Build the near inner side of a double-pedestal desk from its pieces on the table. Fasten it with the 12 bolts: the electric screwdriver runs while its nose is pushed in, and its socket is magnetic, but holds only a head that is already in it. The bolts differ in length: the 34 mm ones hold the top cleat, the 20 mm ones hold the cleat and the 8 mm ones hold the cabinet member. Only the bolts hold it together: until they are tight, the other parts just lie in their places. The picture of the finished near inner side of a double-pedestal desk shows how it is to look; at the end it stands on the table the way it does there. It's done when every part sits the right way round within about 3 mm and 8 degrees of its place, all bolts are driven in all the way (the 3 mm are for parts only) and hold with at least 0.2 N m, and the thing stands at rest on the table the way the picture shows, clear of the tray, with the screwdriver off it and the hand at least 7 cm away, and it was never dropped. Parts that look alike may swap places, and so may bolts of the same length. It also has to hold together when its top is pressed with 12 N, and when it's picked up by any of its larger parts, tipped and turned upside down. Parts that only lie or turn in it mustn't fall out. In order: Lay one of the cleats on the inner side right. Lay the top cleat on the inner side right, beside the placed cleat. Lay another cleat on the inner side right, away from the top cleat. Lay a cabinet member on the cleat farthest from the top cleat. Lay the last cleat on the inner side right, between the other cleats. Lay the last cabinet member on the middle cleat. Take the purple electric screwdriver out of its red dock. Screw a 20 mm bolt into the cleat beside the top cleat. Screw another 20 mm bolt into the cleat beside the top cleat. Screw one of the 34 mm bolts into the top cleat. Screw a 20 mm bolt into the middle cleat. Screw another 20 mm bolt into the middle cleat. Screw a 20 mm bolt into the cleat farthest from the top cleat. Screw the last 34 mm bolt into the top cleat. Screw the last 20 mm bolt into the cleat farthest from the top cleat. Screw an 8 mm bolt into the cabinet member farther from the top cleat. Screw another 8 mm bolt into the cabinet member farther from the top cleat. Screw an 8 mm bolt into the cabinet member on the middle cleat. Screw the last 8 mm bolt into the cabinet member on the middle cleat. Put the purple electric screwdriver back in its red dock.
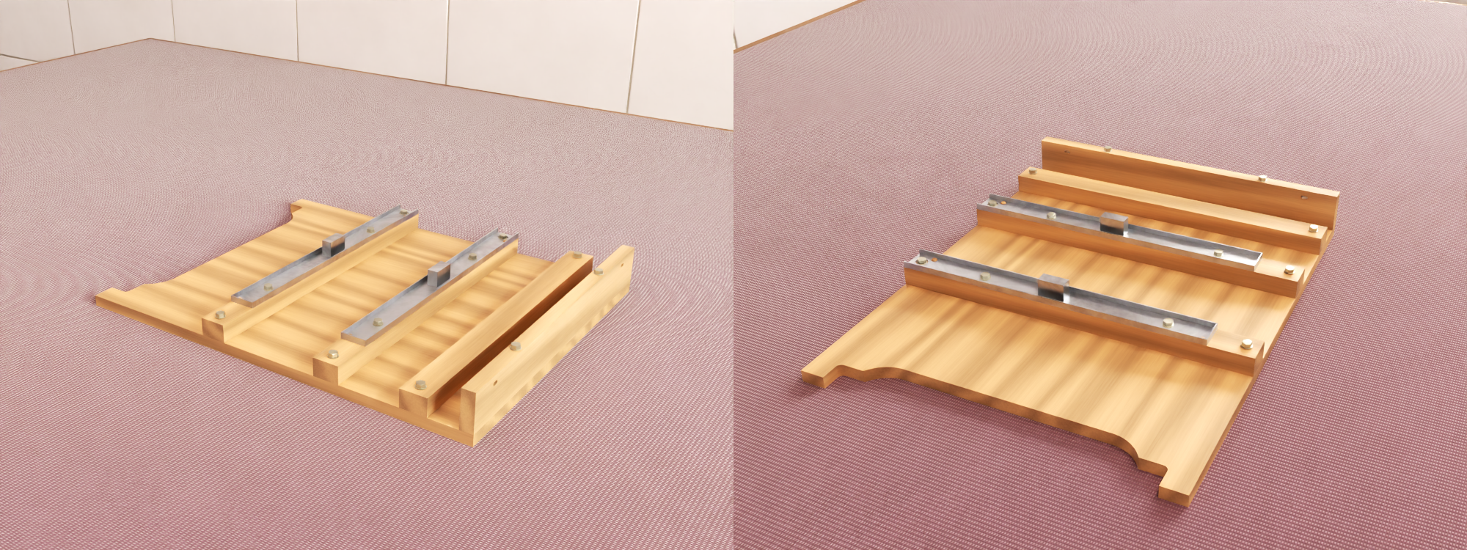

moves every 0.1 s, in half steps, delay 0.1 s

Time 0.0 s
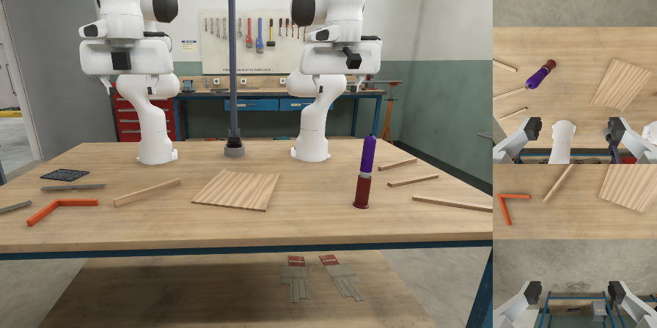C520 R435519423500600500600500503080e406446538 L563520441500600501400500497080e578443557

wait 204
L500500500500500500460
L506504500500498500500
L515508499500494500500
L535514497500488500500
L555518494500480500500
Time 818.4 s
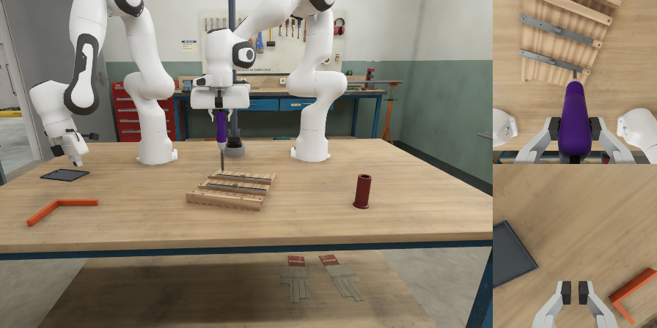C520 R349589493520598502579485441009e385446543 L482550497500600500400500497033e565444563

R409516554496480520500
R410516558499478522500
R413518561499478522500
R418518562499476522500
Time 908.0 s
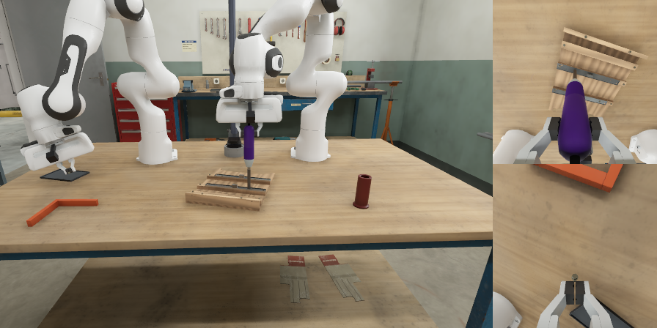C520 R356591477530595497412527461002e392450530 L506556467500600500400500497033e567446550

R592490460489476487500
R594490459489476485500
R595490461489476485500
R596490465489478487500
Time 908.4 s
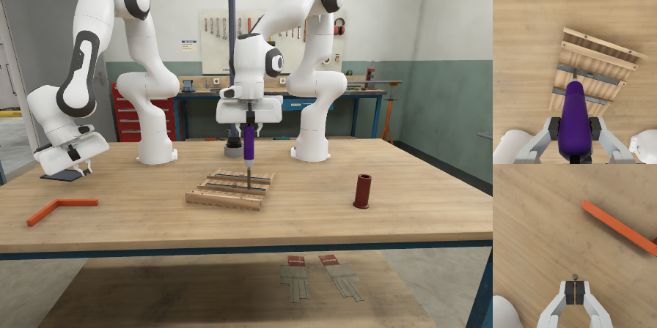C520 R374589470538592497422531446002e394449531 L506556467500600500400500497033e567446550

R600492470489478487500
R601494474489478487500
R602494478487478486500
R602494482487478486500 L501508502
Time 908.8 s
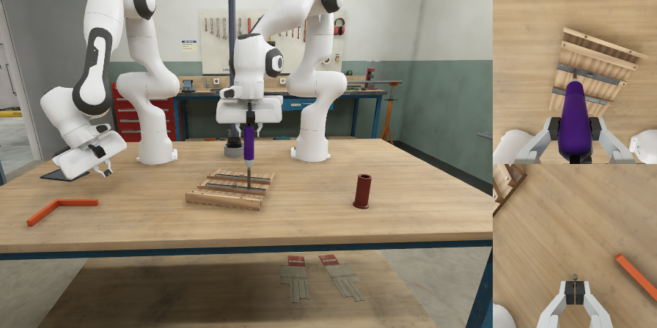C520 R394587463547588497435533432002e399449530 L506556467500600500400500497033e567446550

R602494484487478486500
R601494487487478486500 L503510501
R602492490487478486500
R603492492484480484500
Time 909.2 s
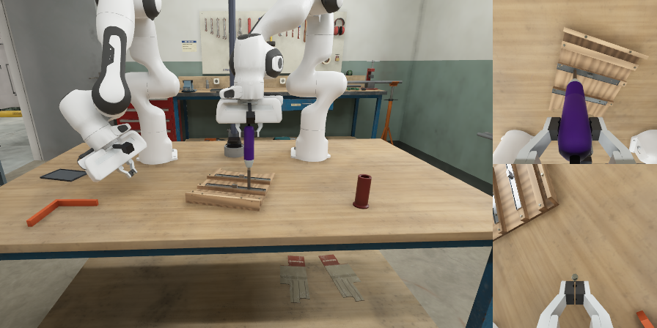C520 R416586460556583497450531419002e403450529 L506556467500600500400500497033e567446550

R604494494484480484500 L501508502
R604496501484478484500
R604498507482478485500
R604498513482478483500
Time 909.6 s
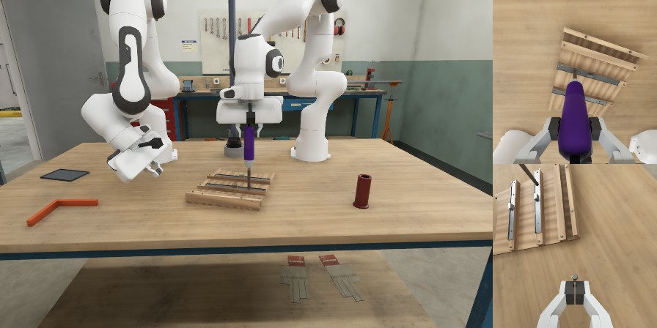C520 R441584459566575498470525408002e409451527 L506557467500600500400500497033e567446550

R602500520481478481500
R598498526479476482500
R593498530479478482500
R585494526479478482500
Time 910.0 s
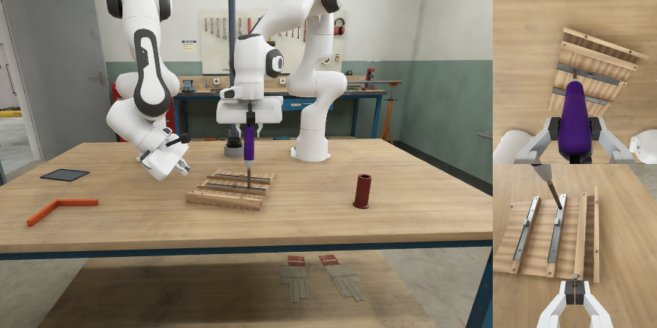C520 R462584464575566500488513402002e414452526 L506557467500600500400500497033e567446550

R575492523482482483500
R557492519485486488500
R539494516490490491500
R520496508
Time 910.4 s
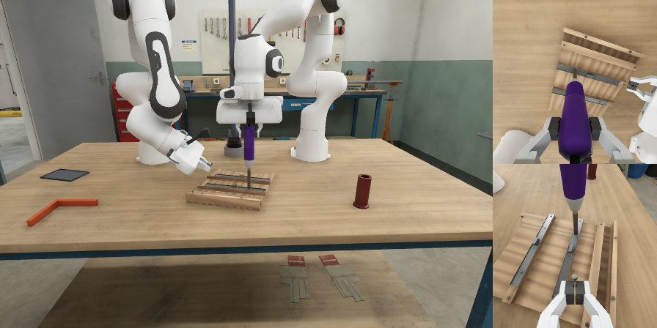C520 R475583468581559502500502400002e416453525 L506557467500600500400500497033e567446550

R508498504499498498500
hold
hold
hold
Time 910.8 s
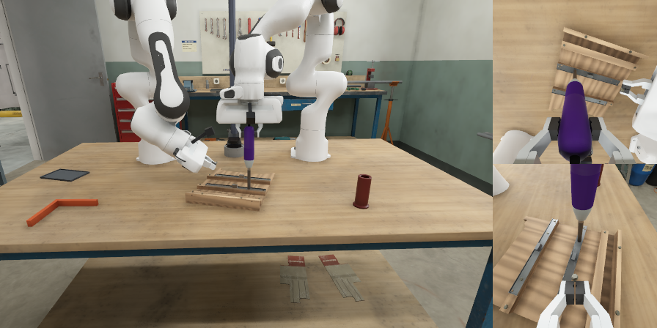C520 R478582469582557503503500400002e417453525 L506557467500600500400500497033e567446550

hold
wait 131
R497500499
R489502499501502504500 L501506502
R472506499504504507500 L501504502
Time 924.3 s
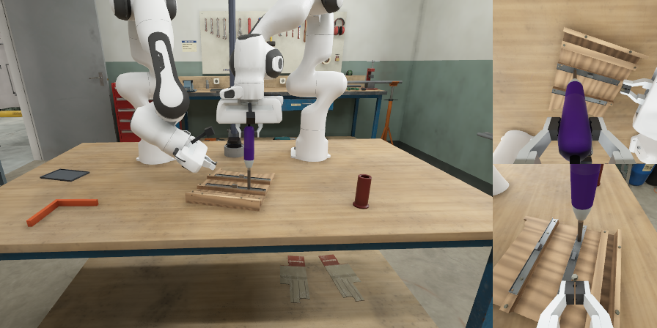C520 R477583469582557502503500400002e417453525 L506557467500600500400500497033e567446550

R448510497510508511500 L501502502
R427512491514512516500 L505500502499500503500
R410514491516514522500 L513500506499500509500
R400516492517514524500 L522500509496500514500
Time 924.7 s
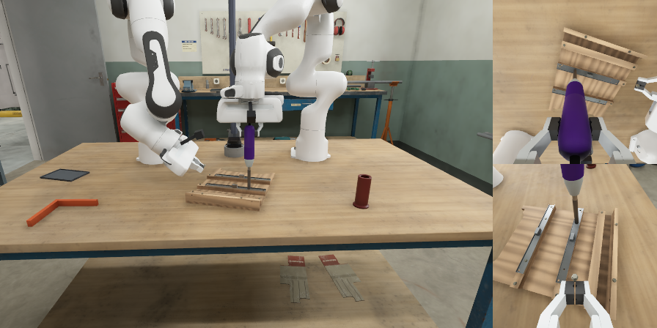C520 R466584468577564502496508400002e415452526 L507556468498600500400498497033e568445550

R395516496517516524500 L532504512494500521500
R395514502516516522500 L541506516493500528500
R394512506513516521500 L548508517493500530500
R394514511513514519500 L548510517493498530500
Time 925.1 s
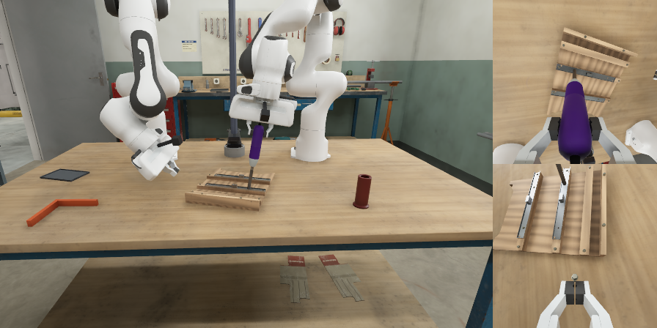C520 R444587468566575502482518403002e410451528 L514556470480598494402480498033e570444558

R395512515511514520500 L550514517493498530500
R396510517511514520500 L548516517493500528500
R396508517511514520500 L543514515493500523500
R396510518510514518500 L533508510496500518500
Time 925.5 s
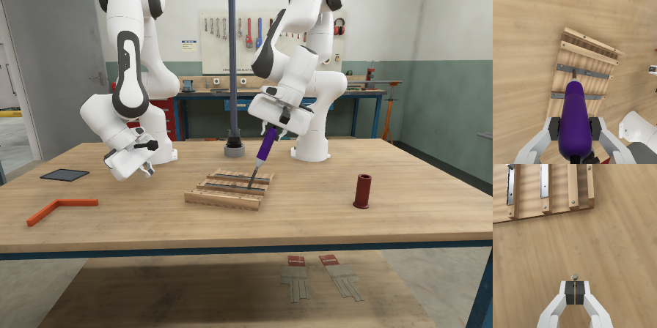C520 R419590471554584502468523408002e404449531 L525560474457589487410457500033e574443565

R396512518508514518500 L525496506498498513500
R396512523508514516500 L514482504
R395510527508516516500 L496464499503500501500
R397508531506516517500 L476450498506502498500
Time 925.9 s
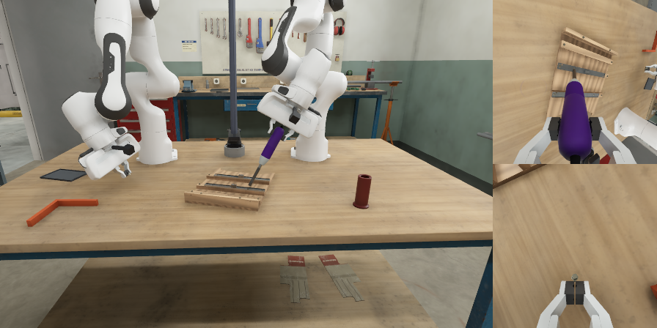C520 R397592476544590502455524414002e399448532 L527557475452587487412452500034e576442569

R399508532506514517500 L456440494508502497500
R399510532506514517500 L438436492507502496500
R398510537506516517500 L424434488507504496500
R399508539506516517500 L419434485508504497500
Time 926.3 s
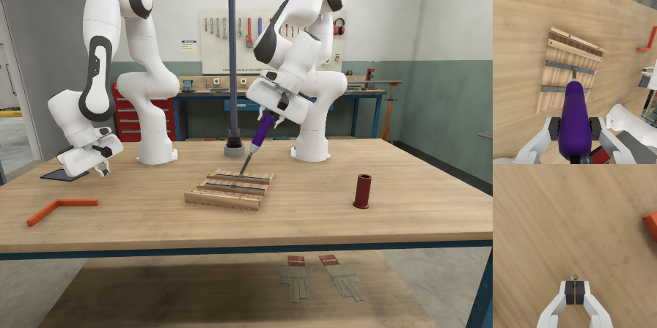C520 R376594483534594501444521420002e394448533 L515544473456589492411455498034e575442572

R399508539506516519500 L428442487510502499500
R401508538506516519500 L442452490508502499500
R403510544504516518500e487508486 L459466493504502499500
R407510549504518518500 L473478495502500499500
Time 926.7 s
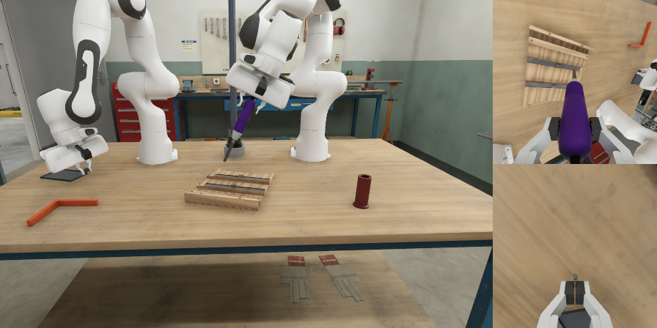C520 R357595490523597502434517427002e391449533 L504535471458591498409458497033e574442570

R413512555505518520500 L487488498
R416512558503520520500 L496494499501500502500
R422514563501520521500
R426516563503520520500
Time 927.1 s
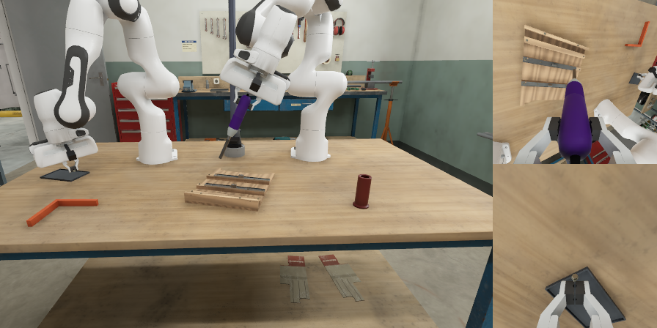C520 R337598504509600501421508439002e386451529 L501533470458591499409458497033e573442569

R438522555504516518500
R453526541503512514500
R472528524501508508500
R487526511499504504500
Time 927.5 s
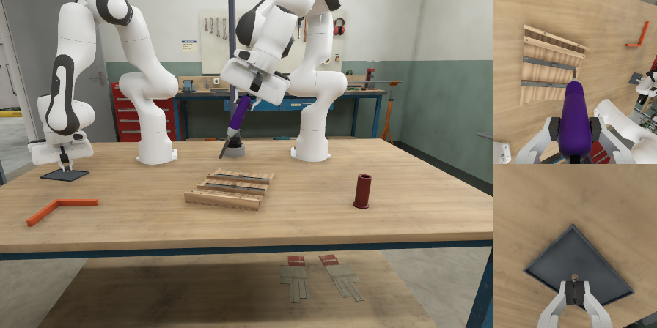C520 R327602512500600502416501446002e382454524 L501533470458591499409458497033e573442569

R498522505
R501516502500500500515
R500508500500500500508
R500504500
